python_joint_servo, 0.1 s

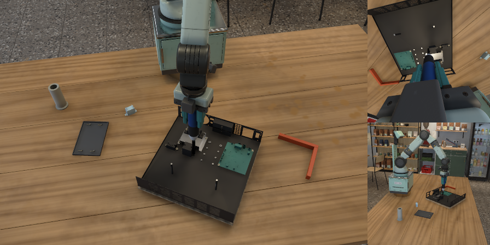R joints -8 36 -16 108 15 38 15, 463 -60 196, -1 1 -100, -53 -85 0, 33. Camera 1050 -164 892, -64 8 -76, 15 99 -2
arm.servo_j([-0.138, 0.633, -0.271, 1.882, 0.267, 0.666, 0.265])
arm.gripper.move(0.033)

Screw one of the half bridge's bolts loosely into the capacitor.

arm.servo_j([-0.139, 0.634, -0.271, 1.883, 0.266, 0.663, 0.266])
arm.gripper.move(0.000)
